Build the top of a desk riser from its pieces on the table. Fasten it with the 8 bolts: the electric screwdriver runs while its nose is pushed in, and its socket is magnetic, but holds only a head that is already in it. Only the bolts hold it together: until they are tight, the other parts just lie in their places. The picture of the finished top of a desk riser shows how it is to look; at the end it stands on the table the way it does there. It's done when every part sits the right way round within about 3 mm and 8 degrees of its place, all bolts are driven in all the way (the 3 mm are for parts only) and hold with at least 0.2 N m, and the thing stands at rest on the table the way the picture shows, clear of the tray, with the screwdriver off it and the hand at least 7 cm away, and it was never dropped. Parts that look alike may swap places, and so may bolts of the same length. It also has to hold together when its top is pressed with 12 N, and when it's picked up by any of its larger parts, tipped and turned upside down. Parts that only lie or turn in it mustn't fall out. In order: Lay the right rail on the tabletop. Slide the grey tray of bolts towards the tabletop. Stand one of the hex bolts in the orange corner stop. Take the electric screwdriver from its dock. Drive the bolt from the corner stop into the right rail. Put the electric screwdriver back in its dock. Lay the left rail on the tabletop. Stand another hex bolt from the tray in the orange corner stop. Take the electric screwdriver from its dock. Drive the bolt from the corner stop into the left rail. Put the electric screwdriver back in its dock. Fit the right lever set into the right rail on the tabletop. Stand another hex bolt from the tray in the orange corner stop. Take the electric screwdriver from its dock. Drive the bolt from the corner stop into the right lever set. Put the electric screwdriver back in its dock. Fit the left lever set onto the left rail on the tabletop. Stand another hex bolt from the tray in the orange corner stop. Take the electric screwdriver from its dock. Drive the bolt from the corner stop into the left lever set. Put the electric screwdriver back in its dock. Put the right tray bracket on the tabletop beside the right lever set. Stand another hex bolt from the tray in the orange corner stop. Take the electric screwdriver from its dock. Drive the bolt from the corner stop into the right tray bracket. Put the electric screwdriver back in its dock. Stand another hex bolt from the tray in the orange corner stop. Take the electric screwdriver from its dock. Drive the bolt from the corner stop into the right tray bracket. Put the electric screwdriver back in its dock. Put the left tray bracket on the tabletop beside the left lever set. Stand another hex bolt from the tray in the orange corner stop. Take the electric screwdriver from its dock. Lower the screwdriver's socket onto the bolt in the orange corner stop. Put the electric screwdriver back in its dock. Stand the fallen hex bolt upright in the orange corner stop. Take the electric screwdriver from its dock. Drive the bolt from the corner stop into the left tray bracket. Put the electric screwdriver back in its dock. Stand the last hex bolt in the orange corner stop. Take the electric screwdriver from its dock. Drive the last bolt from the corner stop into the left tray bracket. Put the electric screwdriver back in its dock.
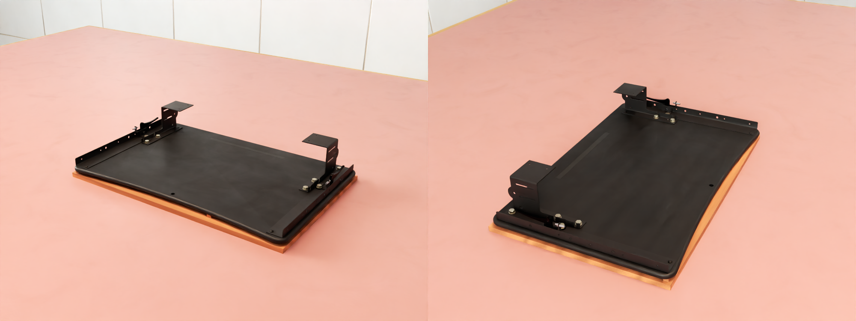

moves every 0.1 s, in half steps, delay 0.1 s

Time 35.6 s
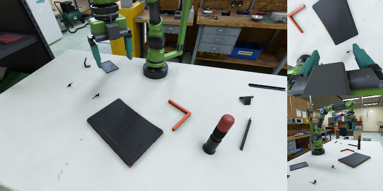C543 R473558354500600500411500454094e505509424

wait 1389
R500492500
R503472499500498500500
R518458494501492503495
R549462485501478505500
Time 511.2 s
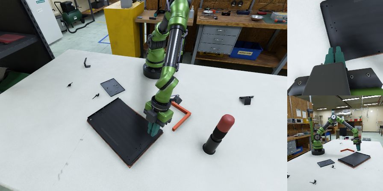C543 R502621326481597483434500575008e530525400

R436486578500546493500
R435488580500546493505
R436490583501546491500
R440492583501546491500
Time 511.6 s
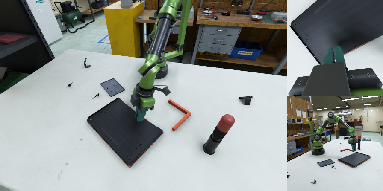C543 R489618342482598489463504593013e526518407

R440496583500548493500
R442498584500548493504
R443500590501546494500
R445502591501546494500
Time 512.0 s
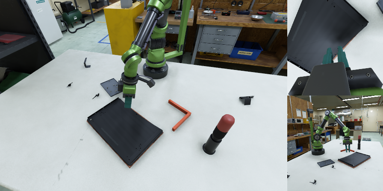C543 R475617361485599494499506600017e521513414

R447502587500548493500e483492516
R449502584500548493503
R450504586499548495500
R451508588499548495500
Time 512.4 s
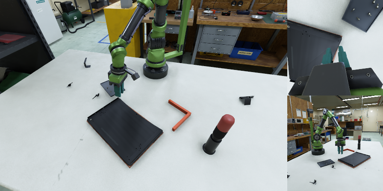C543 R463617380489599499535505594020e517511418

R454510587500548493500
R457512586500548493503
R458516589499548495500
R458520589499546495500
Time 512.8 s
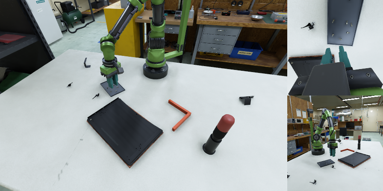C543 R453619400495600501567503574023e511510420

R460524586499546495500
R466526575499542495500
R472526562500534496500
R480526541499524497500
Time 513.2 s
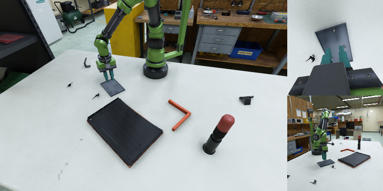C543 R445625418499600500588500547023e501513417

R490528520500512500500
R498524508
hold
hold
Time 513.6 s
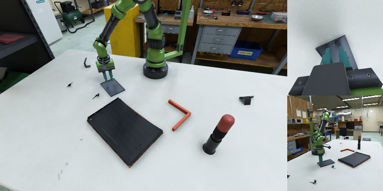C543 R442630424501600500593499536023e494516414

hold
hold
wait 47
R500504500500502500490
R497510501
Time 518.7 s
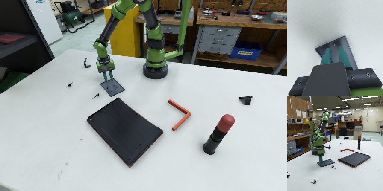C543 R442631424500600500593500536023e494516414

R499514502498502499500
R499514502
R500512500
R500508500
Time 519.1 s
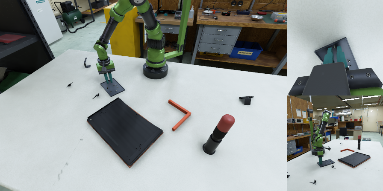C543 R442634424501600499594499535013e492517414

R500506500
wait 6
R500502500
R500502500500500500497
hold
hold
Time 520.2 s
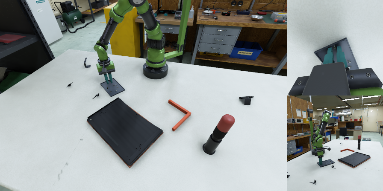C543 R442634424501600499594500535013e491518413

R500502500500500500497
hold
hold
R500500500
R500490500
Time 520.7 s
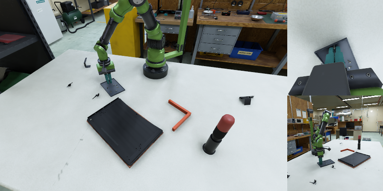C543 R441634424500600500594500535007e491518413

R500480500500500500496
R500484500
hold
R500500500500500500508
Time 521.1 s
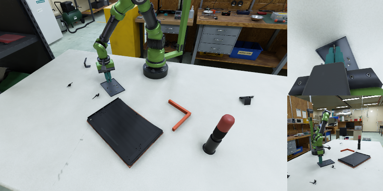C543 R441631425500600500594500535006e493517414

R500500500
hold
hold
hold
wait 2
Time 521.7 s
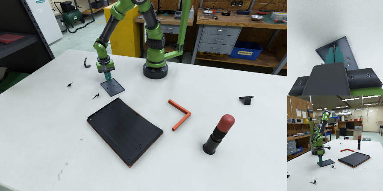C543 R442631425500600500594500535007e493516414

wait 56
R501498498
R509484489497496498500
R519470476490492497500
R540468454480482495500
R560472431471474490500
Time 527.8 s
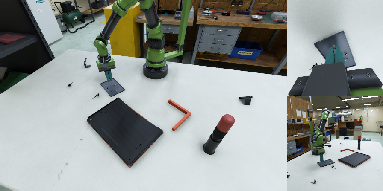C543 R445627421502600494592500540007e496514417

R571474422468470487500
R575474419468468487500
R578474421469468486500
R581478425469470481500
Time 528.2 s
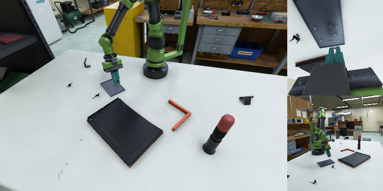C543 R460621404514595473580505559007e502508428

R582484426471470478500
R584488427472468476500
R586490431475468476500
R588490432479470473500
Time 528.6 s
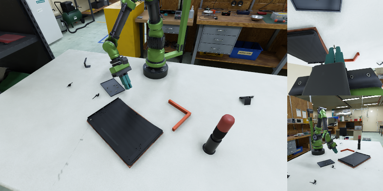C543 R479618388537584460565507576007e503508429

R591492436480470471500
R593494439483468471500
R594500445486468468500
R594504449489470468500
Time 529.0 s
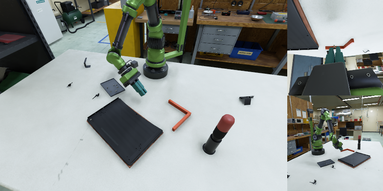C543 R499616374563568462547506588007e500511420

R595506452492470467500
R595508455494468468500
R596510458495468466500
R594510461496470467500
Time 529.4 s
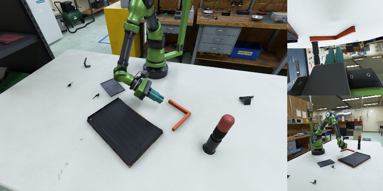C543 R520617364585548477525502597007e498520406

R585508465499474471500
R570508470500478477500
R547512480500484484500
R526516488499492490500
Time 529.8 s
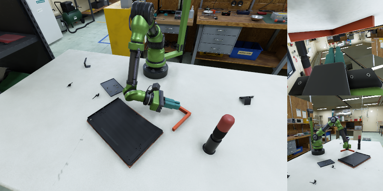C543 R537619357596529494506500600007e497532394

R512512496
hold
hold
hold
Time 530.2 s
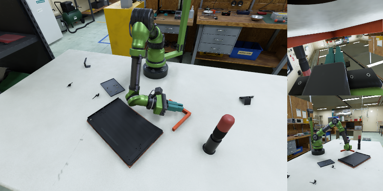C543 R540621356596526496504500600007e497536391

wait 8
R504502500
R522506499
R538510500500498500500
R539512501
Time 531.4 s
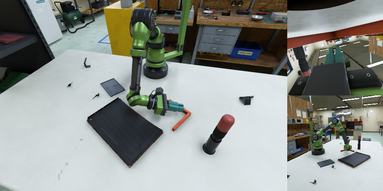C543 R542621356596526496504500600007e498536390

R531514500
R517518499
R507518500
R502512501
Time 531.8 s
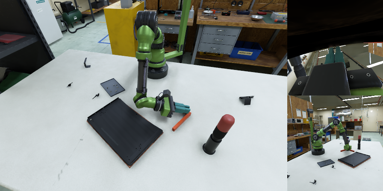C543 R548625356596526497503500600007e501538388

R500508500
hold
hold
hold
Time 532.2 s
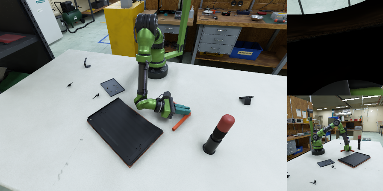C543 R549626356597526497503500600007e501540387

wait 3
R497500501
hold
R503498499
R507498500
R507500500
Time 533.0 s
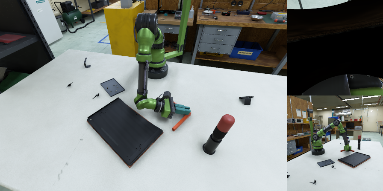C543 R549626356596526497503500600007e501539387

R504500500
R504500500
R504502500
hold
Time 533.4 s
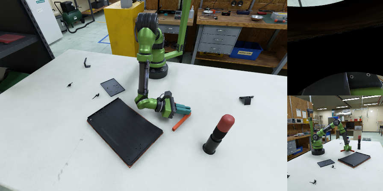C543 R550626356596527497503500600007e502539387

hold
hold
hold
hold
R503500499500500500514
R503500499500500500507
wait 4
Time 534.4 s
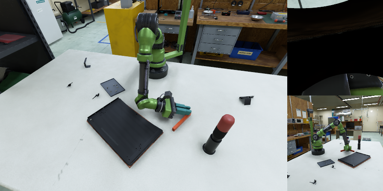C543 R550626356596527497503500600014e502539387

hold
R500494500
R497486501500500500504
R486482501
R471484501500500500508
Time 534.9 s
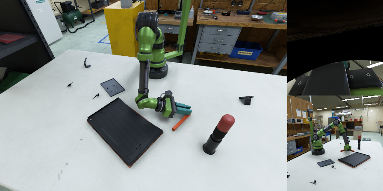C543 R550625356596527497503500600014e502538388

R464486502
R462484500500500500510
R467486501
R476492502
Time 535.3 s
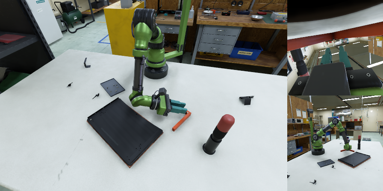C543 R543621356596527497503500600024e498536390

R487496502
hold
R500500500
hold
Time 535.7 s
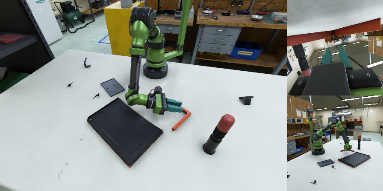C543 R539620356596527497503500600024e497535391

Re492500502
hold
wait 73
R500500500500500500505
R502488497496498502500
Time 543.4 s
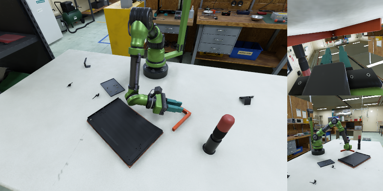C543 R539620356596527497503500600024e496535392

R505468489488496509507
R508448479477492519500
R513434468466486529506
R517428461458482535500
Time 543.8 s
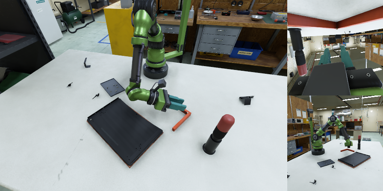C543 R541612353593536497498513599036e499529396

R522426457454480537508
R523430455457478537500
R523436455458476538508
R522442457458474538500
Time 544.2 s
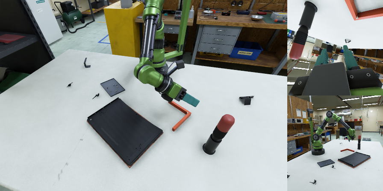C543 R545596343580560495474541587051e510517407

R522448460460470539506
R520454459463468538500
R519460458465468538508
R519464458469466540500
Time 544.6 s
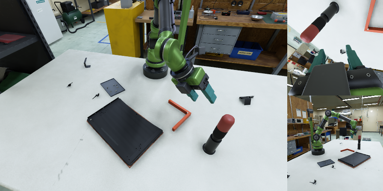C543 R550585334561579491442552563065e516513412

R522470457471464541504
R522476457473462540500
R519482458475460541500
R519486458478460540500
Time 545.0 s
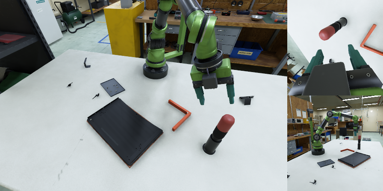C543 R554579324537592486414540532070e522515410

R522490457480460541500
R519494458482460541500
R517498461485462540500
R513508471489472530500
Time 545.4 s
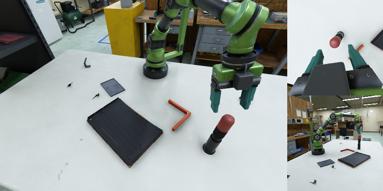C543 R558577315512597480401512498070e531522403

R509520482492484516500
R502520492496494507500
R501510498499498502500
hold
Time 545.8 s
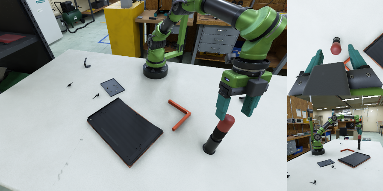C543 R560580312503597476401500487070e535526400

hold
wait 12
R500500500500500500490
R498514499
R498534499500500500484
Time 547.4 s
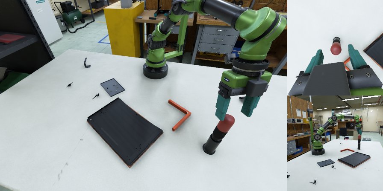C543 R560581312503597476401500487070e535526400

R500550500
R500560500500500500484
R500560500
R499552502500500500497
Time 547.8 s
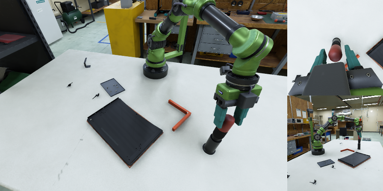C543 R560592312503597477401500487052e535526399

R502538501
R500526500499500502496
R500516500
R500506500500500500460
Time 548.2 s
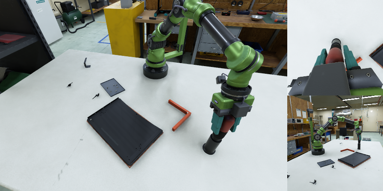C543 R560600312502597476401499487045e536528398

R500500500500500500460
R500498500500500500490
R500496500500500500490
R500490500500500500490
R500476500
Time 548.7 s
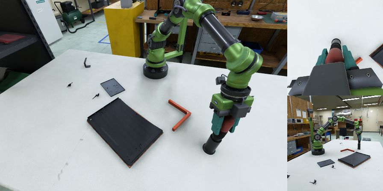C543 R560600312502597476401499487041e536528398

R500460500
R500444500
R500432500
R500430500
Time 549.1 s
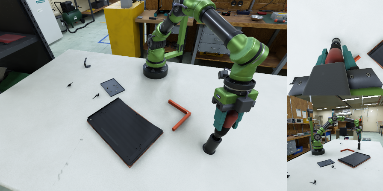C543 R560593312502597477401499487041e536526399

R500436500
R500448500
R500462500
R500476500
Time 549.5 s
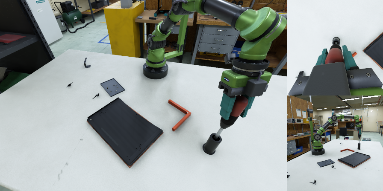C543 R560579312503597476401499487041e536526400

hold
hold
hold
hold
